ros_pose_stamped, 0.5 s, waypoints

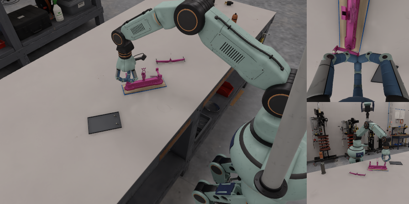R 611 46 82, 0 1 -100, -53 85 1, 0, tips 0 -9 132, 7 4 131, -6 4 130. Base. Camera -14 649 836, 42 -54 -73, -79 -61 -1
pose: {position: {x: 0.6107, y: 0.0455, z: 0.0817}, orientation: {x: -0.276, y: 0.961, z: 0.003, w: 0.001}}
gripper: {position: 0.0001}
thumb: {thumb_x: 0.0000, thumb_y: -0.0088, thumb_z: 0.1316}
index: {index_x: 0.0073, index_y: 0.0039, index_z: 0.1312}
middle: {middle_x: -0.0062, middle_y: 0.0036, middle_z: 0.1302}
base: {forward: 0.0000, left: 0.0000, turn_left: 0.000}

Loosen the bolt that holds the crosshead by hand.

pose: {position: {x: 0.6106, y: 0.0458, z: 0.0800}, orientation: {x: -0.275, y: 0.961, z: 0.003, w: 0.000}}
gripper: {position: 0.0155}
thumb: {thumb_x: 0.0000, thumb_y: -0.0144, thumb_z: 0.1324}
index: {index_x: 0.0129, index_y: 0.0077, index_z: 0.1321}
middle: {middle_x: -0.0145, middle_y: 0.0082, middle_z: 0.1330}
